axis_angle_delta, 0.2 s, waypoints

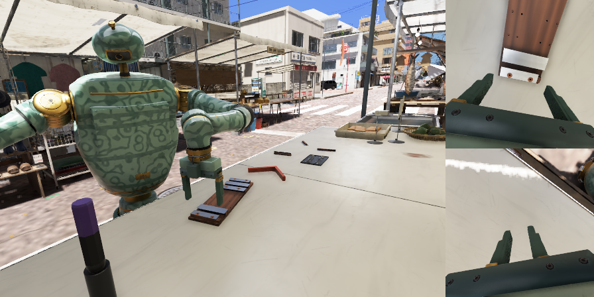R 503 -410 103, 21 0 -98, -85 50 -18, 30. L 524 75 73, 0 1 -100, 87 50 1, 95. Base. Camera 1066 -205 374, -81 53 -25, 56 83 -5

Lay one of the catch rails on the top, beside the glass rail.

right position: 0.0 0.1 0.0; rotation: 0.60 0.11 -0.79 0.4
left position: 0.1 0.0 0.0; rotation: -0.69 0.13 0.71 0.8
base: -1.0 6.7 2.4
